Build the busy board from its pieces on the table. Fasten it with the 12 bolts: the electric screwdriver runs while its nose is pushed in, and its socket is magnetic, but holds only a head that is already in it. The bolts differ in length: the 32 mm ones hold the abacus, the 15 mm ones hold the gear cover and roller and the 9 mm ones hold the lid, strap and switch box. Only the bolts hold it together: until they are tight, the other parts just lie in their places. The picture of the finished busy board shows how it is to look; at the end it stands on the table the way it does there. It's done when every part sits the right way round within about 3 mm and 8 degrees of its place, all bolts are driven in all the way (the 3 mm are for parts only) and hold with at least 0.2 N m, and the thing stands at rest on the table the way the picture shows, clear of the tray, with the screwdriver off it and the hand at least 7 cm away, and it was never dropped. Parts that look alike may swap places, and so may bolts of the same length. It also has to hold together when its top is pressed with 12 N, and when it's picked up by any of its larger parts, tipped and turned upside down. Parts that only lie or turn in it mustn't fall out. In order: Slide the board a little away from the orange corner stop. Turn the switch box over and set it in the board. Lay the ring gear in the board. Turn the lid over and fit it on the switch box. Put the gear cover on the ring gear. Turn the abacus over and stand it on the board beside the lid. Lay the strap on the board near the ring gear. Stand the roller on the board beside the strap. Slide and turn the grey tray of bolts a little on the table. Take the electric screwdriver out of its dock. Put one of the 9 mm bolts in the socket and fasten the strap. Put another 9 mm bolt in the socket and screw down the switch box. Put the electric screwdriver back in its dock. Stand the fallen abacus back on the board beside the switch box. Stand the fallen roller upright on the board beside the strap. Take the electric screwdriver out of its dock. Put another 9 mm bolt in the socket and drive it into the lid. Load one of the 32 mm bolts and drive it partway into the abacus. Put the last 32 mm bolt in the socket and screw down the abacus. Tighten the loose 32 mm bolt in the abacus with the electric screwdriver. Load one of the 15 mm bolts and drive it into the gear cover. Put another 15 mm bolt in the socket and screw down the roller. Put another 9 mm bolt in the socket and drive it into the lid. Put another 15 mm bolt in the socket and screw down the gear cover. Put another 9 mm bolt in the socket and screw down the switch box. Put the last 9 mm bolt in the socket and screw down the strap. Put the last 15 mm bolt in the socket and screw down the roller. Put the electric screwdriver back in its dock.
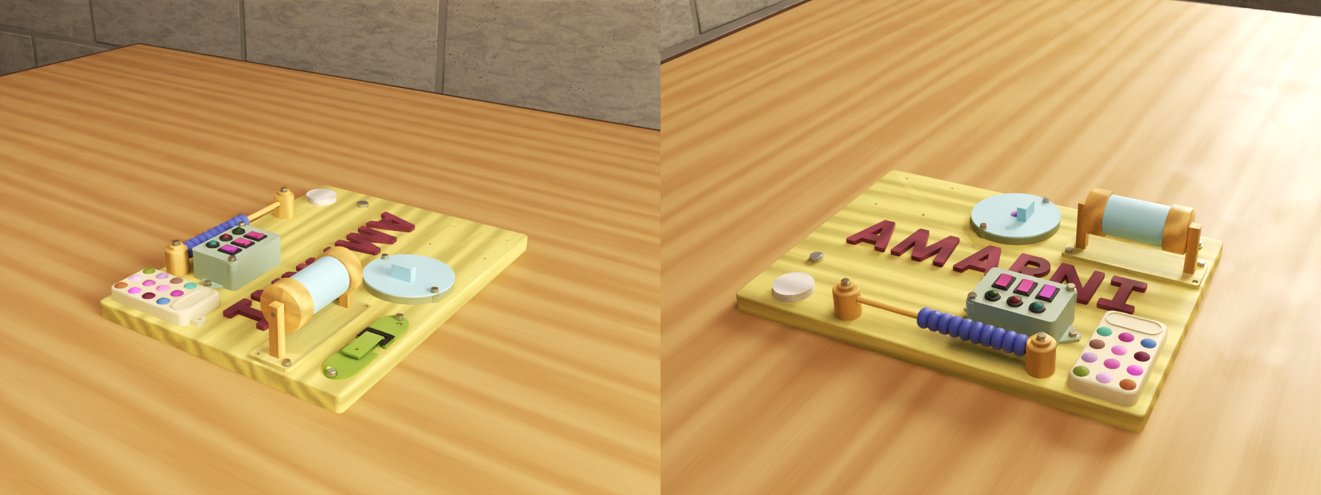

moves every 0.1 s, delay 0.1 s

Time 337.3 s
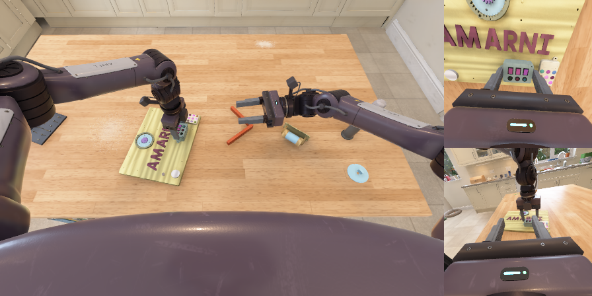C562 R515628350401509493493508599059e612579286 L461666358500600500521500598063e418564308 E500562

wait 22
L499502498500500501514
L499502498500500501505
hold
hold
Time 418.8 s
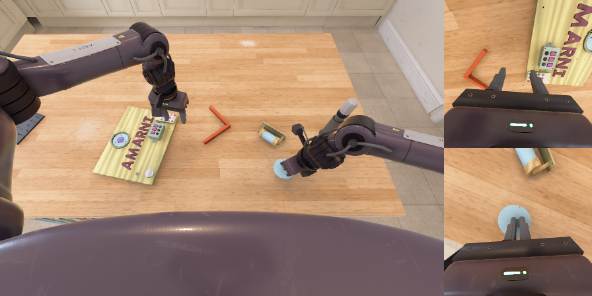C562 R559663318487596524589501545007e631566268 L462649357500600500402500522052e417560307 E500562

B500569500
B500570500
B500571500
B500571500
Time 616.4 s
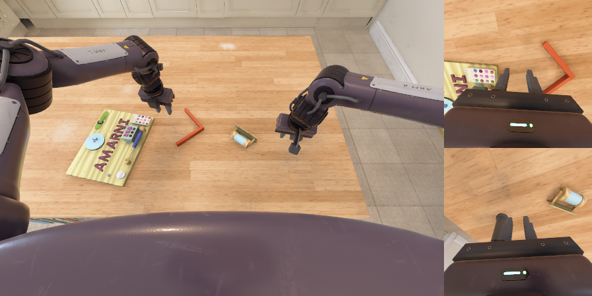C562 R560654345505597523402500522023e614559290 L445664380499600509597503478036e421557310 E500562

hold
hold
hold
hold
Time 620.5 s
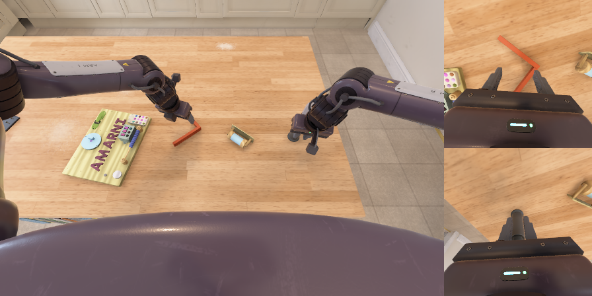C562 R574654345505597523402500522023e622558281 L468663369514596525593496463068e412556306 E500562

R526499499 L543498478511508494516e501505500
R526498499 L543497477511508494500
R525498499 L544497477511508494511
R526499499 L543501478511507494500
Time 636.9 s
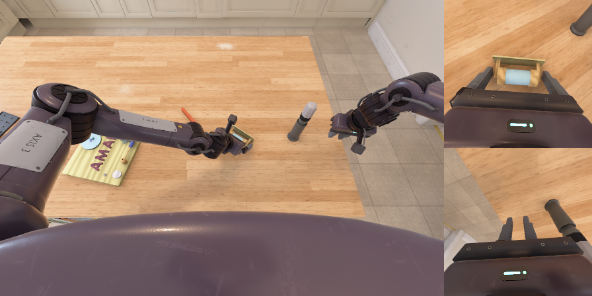C562 R603653346505597523402500522023e630556266 L521675356542573554578501438108e430577308 E500562

L499499499500500500460
L499499499500500500460
L499499499500500500460
L499500499500500500460
L499500499500500500490
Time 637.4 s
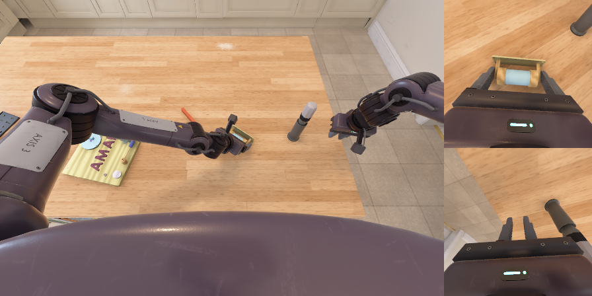C562 R603653346505597523402500522023e630556266 L520675356542573554578501438093e431577308 E500562

L499499499500500500490
L499499499500500500490
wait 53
R496498497499498501506
R490497495498494502500 L500497500
R481495491497488503521e499496503 L500494500
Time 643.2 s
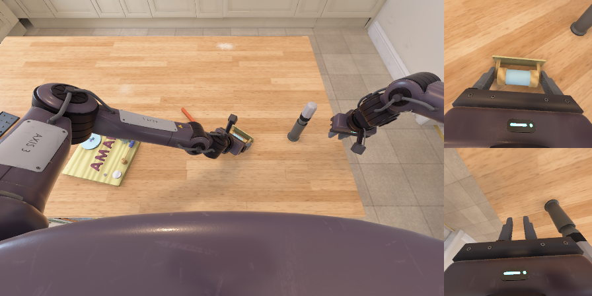C562 R603653345504597523402499520023e630556266 L520675356542573554578501438093e430577308 E500562

R471492486496481506500 L499491499
R463491481495476508537 L499487498
R457490478495472510500 L498482498
R454489477496470511527 L498477498501501498500
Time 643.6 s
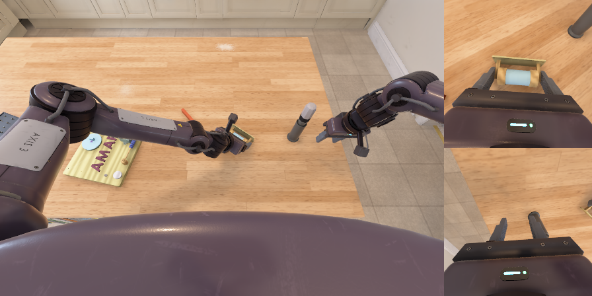C562 R591652340491598516401492494055e630555266 L521673356542573554578501438093e430575309 E500562

R453489476497469512500 L496474497502504495500
R453489477498470513523 L493472496504507491500
R453489479500471515500 L491472494505509488500
R454490486502471516513e494500515 L489472492506510485500e466497487
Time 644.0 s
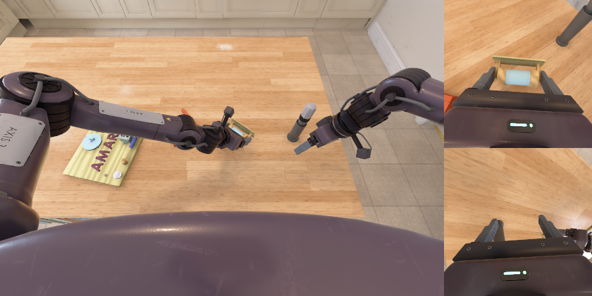C562 R571647330469595502417474452096e629555267 L519662355550568554575498434093e421570308 E500562

R455491494503472516500 L489471491507511484500e463506480
R455492505505473517500 L488470490508512484500
R455495513506473519500 L486469490509512483500
R457496519507474520500 L486471489508512483500e474506479
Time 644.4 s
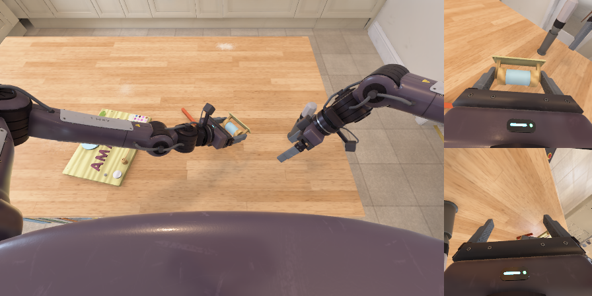C562 R551643327448585489453461421109e626555276 L515649352572549549561490422093e407568301 E500562

R457495522508476520500 L486471489508512483500e476510477
R457494522510478521500 L486472489507511484500
R457493522511479522500 L487474490507509485500
R460495520511481521500 L490479492506507488500
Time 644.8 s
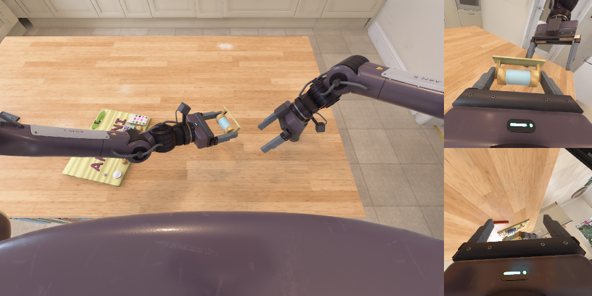C562 R532640336431568475499464407109e614559291 L509636347589524540544486411093e397570291 E500562

R462497516510484519500 L493486494504506492500
R466501509508489515500 L496491496502504495500
R471504502506493510500 L498495498501501498500
R476507496503497505500
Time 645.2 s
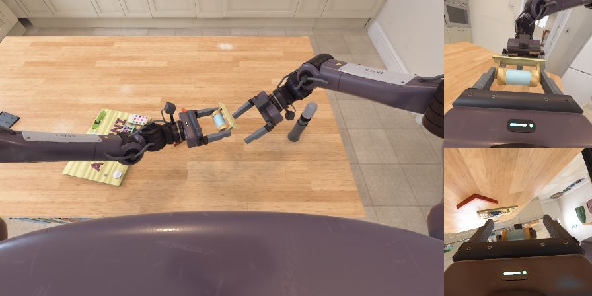C562 R515639343422551465530481406109e600564303 L506629344594509533534487407093e394571288 E500562

R479510492
R482511490
R483509491 L501500499
R486507493
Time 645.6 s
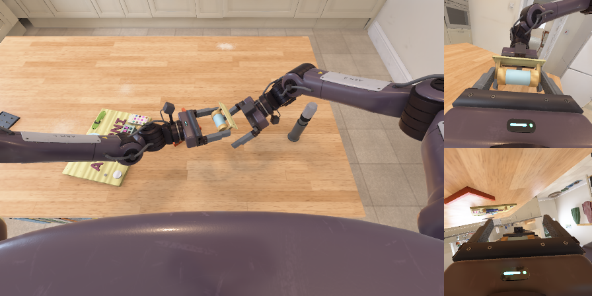C562 R505643341420549464533485407109e595569304 L505629344594509533534487407093e394571288 E500562

R491505495
R495502496
hold
hold
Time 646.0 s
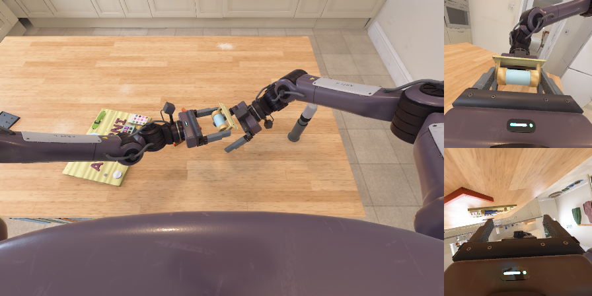C562 R501646339420549464533485407109e593571304 L506629344594509533534487407093e394571288 E500562

hold
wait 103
L499500498
L496502497
R500499499 L492507495
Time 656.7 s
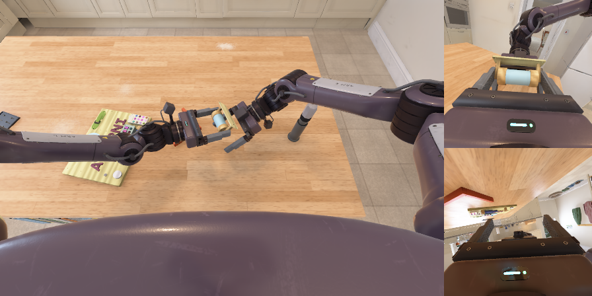C562 R501646339420549464533485407109e593571304 L505629344594509533534487407093e394571288 E500562

L487512492
R500498499 L484514490
R500495499 L482511490
R500491499 L483503490
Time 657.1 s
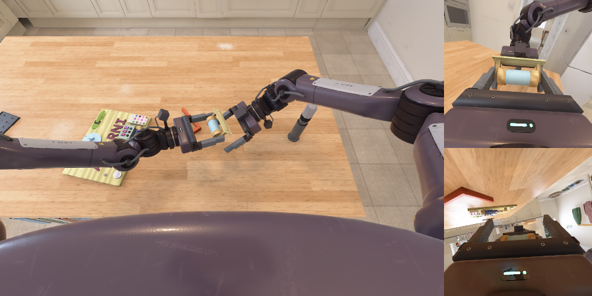C562 R501646339420549464533485407109e593571304 L500634342594509533534487407093e393573286 E500562

R499484499 L488488493
R499478499 L494473497
R501474499 L499462499
R502473498 L501456499
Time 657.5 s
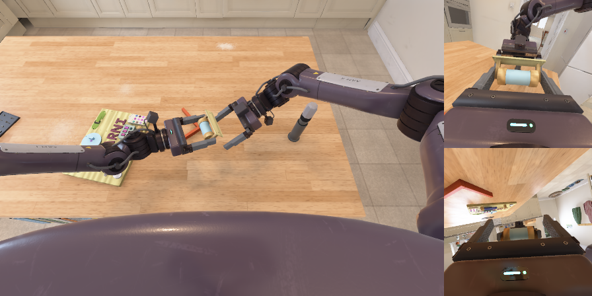C562 R500640339420549464533485407109e596568304 L495630339594509533534487407093e388569281 E500562

R501473498 L502457499e490479492
R500474499 L501465499
R500477498 L500475499
R500479499 L500484500
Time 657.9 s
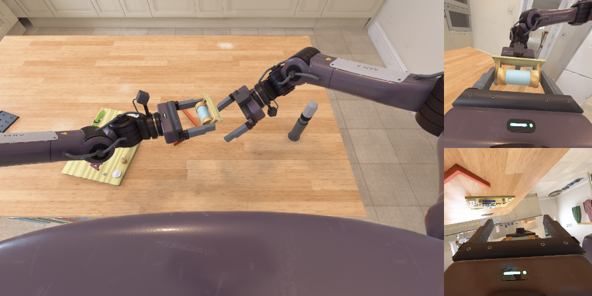C562 R500627339420549464533485407109e600563303 L495611339594509533534487407093e382558277 E500562

R501486498 L500493499
R501491499
R501496499
R501498499
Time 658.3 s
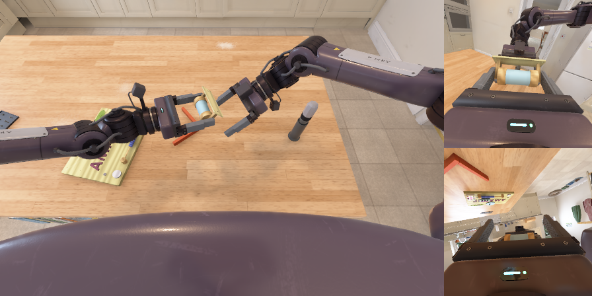C562 R501621339420549464533485407109e601560302 L495607339594509533534487407093e381557275 E500562

hold
hold
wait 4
B500502500
B500509500
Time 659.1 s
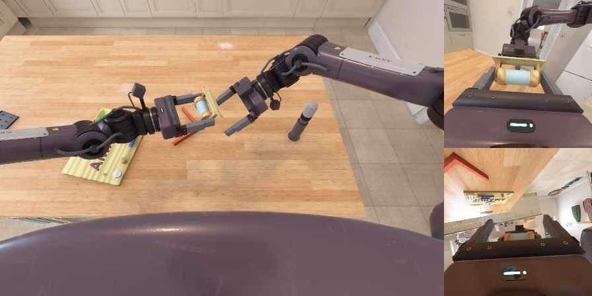C562 R501620339420549464533485407109e602560302 L494608339594509533534487407093e381557275 E500562

B500519500
B500529500
B500539500
B500547500
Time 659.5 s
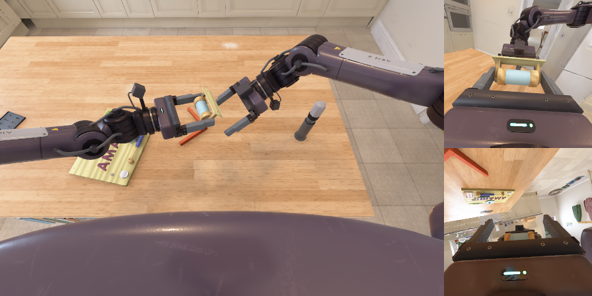C562 R500620339420548464533485407109e602560302 L494607339594509533534487407093e382557275 E500562

B500553500
B500557500
B500559500
B500558500
